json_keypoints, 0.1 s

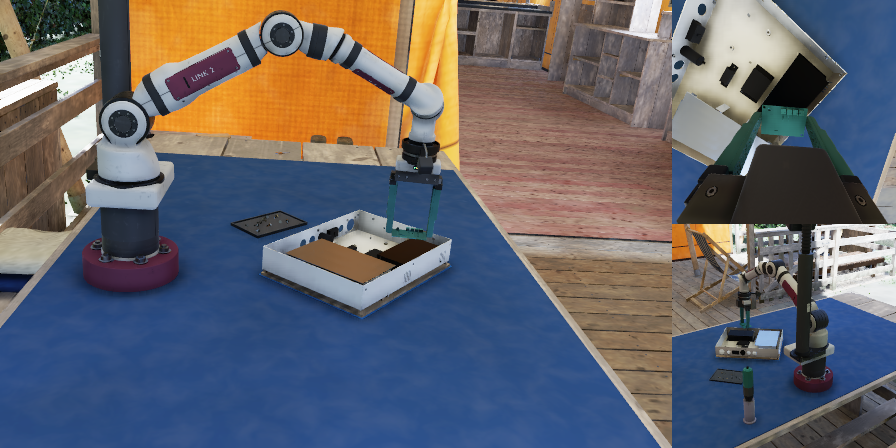R 518 38 102, -1 3 -100, 99 -14 -1, 66. Camera 283 -1167 557, 7 93 -35, 100 -5 8
{"arm": {"points": [518.5, 34.2, 222.2, 475.4, 44.2, 102.7, 560.3, 32.5, 101.8]}}

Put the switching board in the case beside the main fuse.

{"arm": {"points": [508.2, 64.4, 219.7, 464.6, 65.2, 100.4, 547.3, 74.0, 99.2]}}
